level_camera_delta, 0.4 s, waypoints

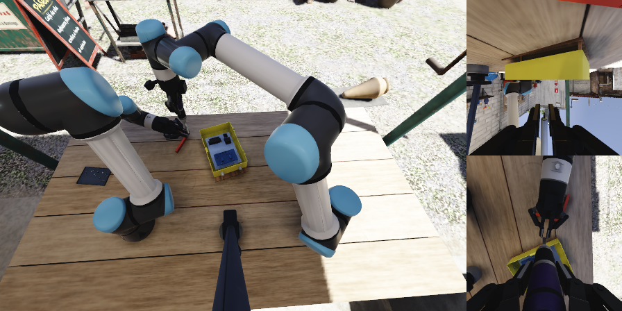R -226 527 536, 0 100 0, 9 0 100, 44. L -248 714 542, 94 23 -24, 25 0 97, 13. Camera 847, 0 87 50, 100 0 0

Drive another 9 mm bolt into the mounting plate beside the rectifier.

R500499500500500500490 L476502502
